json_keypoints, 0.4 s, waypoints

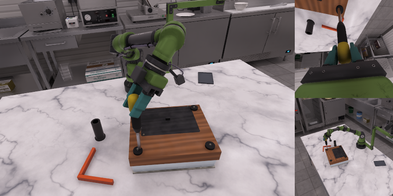R 558 -98 288, 15 -58 -80, 97 24 0, 39. Camera 941 -127 592, -80 16 -58, 23 97 -5
{"arm": {"points": [540.6, -28.5, 384.4, 529.7, -105.1, 288.0, 586.5, -90.7, 288.0]}}

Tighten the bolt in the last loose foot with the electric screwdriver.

{"arm": {"points": [539.7, -26.7, 386.2, 533.7, -102.0, 289.9, 580.9, -90.1, 289.9]}}
